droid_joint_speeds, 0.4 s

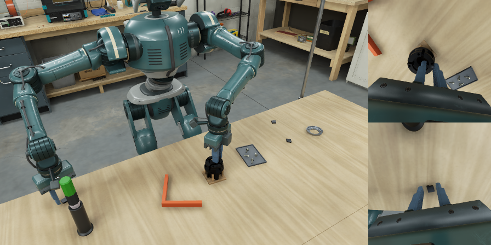R joints 53 83 -73 87 86 -70 -13, 381 -531 31, 0 0 -100, 29 -96 0, 32. L joints 87 5 -103 68 -88 77 -88, 512 -8 76, 0 1 -100, -49 87 1, 18. Torso joints 360. Base. Camera 1119 -418 721, -75 35 -56, 46 89 -5

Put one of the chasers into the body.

[0.00, 0.01, 0.00, 0.00, 0.00, 0.00, 0.00, 0.71, 0.01, 0.00, 0.00, 0.00, 0.00, 0.01, 0.01, 0.71, -0.001, 0.000, 0.000, 0.000]
